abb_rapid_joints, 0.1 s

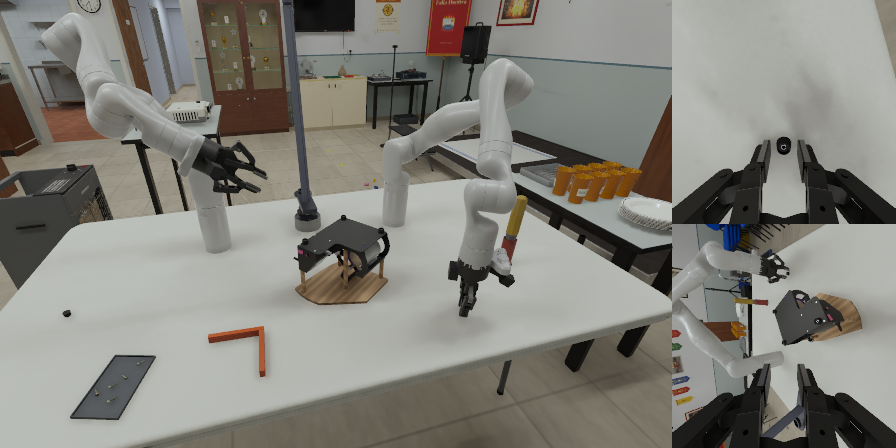R joints -81 33 -88 117 -26 58 13, 349 -179 1105, 0 82 -57, 7 -56 -82, 30. L joints -20 54 -39 90 41 51 86, 574 308 791, 0 0 -100, 87 -50 0, 30. Camera 1146 -181 1410, -85 22 -49, 25 97 -1
T_ROB_R: MoveAbsJ [-80.9,33.1,-88.2,117.4,-26.4,57.9,12.6], vmax, fine, tool0;
T_ROB_R: g_MoveTo 30.2;
T_ROB_L: MoveAbsJ [-19.9,54.1,-38.9,90.5,40.9,50.7,85.7], vmax, fine, tool0;
T_ROB_L: g_MoveTo 30.4;

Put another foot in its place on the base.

T_ROB_L: MoveAbsJ [-19.4,53.9,-38.3,90.9,41.5,50.0,84.9], vmax, fine, tool0;
T_ROB_L: g_MoveTo 0.3;
